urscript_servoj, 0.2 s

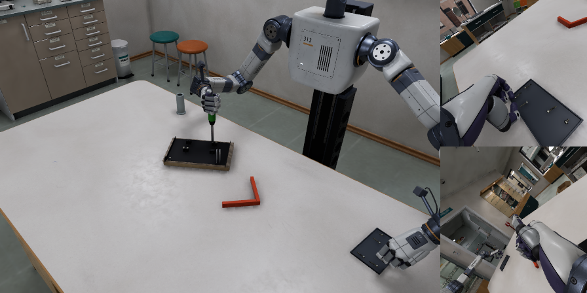R joints 0 31 5 111 113 -57 22, 465 -167 254, -17 98 4, 98 17 4, 0, tips 54 100 78, 23 34 62, 5 30 65, -11 33 71, -28 42 75. L joints 29 59 -23 57 99 -66 -48, 540 523 38, -10 -22 -97, -91 42 0, 1, tips 17 -35 106, 19 -59 108, 7 -43 74, -10 -40 66, -21 -39 60. Torso joints 681. Base. Camera 1298 573 856, -59 -55 -59, -68 74 0
servoj([0.0066, 0.5364, 0.0898, 1.9296, 1.9761, -1.0026, 0.3829]) # right
rq_move(255) # right
set_thumb([0.054, 0.100, 0.078]) # right
set_index([0.023, 0.034, 0.062]) # right
set_middle([0.005, 0.030, 0.065]) # right
set_ring([-0.011, 0.033, 0.071]) # right
set_little([-0.028, 0.042, 0.075]) # right
servoj([0.5059, 1.0287, -0.4060, 0.9955, 1.7353, -1.1498, -0.8348]) # left
rq_move(253) # left
set_thumb([0.017, -0.035, 0.106]) # left
set_index([0.019, -0.059, 0.108]) # left
set_middle([0.007, -0.043, 0.074]) # left
set_ring([-0.010, -0.040, 0.066]) # left
set_little([-0.021, -0.039, 0.060]) # left
set_torso([0.681])
set_base([0.000, 0.000, 0.0000])

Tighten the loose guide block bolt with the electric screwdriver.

servoj([0.0123, 0.5333, 0.0852, 1.9223, 1.9754, -1.0022, 0.3830]) # right
set_index([0.022, 0.035, 0.062]) # right
set_middle([0.005, 0.033, 0.059]) # right
set_ring([-0.011, 0.034, 0.067]) # right
set_little([-0.028, 0.042, 0.074]) # right
servoj([0.5069, 1.0286, -0.4066, 0.9958, 1.7344, -1.1500, -0.8338]) # left
set_thumb([0.017, -0.036, 0.106]) # left
set_little([-0.021, -0.039, 0.059]) # left
